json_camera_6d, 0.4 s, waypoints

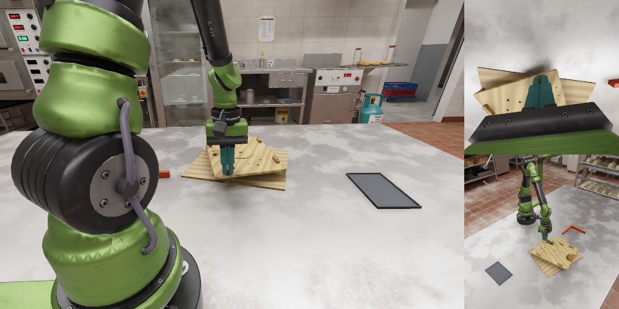R -11 34 548, 2 91 42, -100 4 -6, 5. Camera 314, -1 -90 -43
{"arm": {"position": [-0.011, 0.034, 0.548], "rotation": [0.072, 0.423, -0.903, -0.997, 0.044, -0.059], "gripper": 0.005}}

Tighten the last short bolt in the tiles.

{"arm": {"position": [-0.011, 0.034, 0.549], "rotation": [0.073, 0.421, -0.904, -0.997, 0.042, -0.061], "gripper": 0.006}}
